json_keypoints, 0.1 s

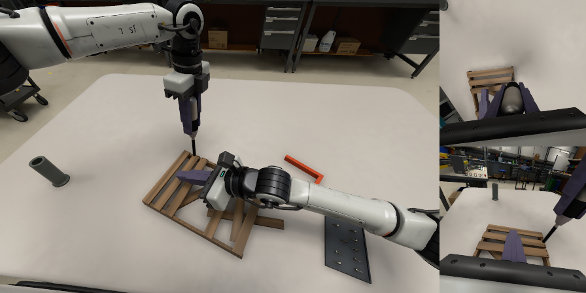R 408 143 81, 29 84 -46, 95 -32 0, 0. L 531 133 161, -5 5 -100, 94 -32 -6, 35. Base. Head 6 48. Camera 148 9 508, 66 7 -74, 11 -99 0
{"right": {"points": [373.3, 42.2, 136.3, 398.4, 146.4, 81.3, 417.3, 139.9, 81.3]}, "left": {"points": [536.9, 127.0, 280.8, 557.1, 123.9, 159.3, 504.7, 141.7, 162.8]}, "base": [0.0, 0.0, 0.000], "head": [0.111, 0.838]}

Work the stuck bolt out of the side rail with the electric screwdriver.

{"right": {"points": [373.3, 42.4, 136.1, 398.4, 146.5, 81.1, 417.3, 140.0, 81.1]}, "left": {"points": [527.1, 129.2, 278.7, 529.1, 132.3, 158.3, 510.2, 138.7, 159.8]}}
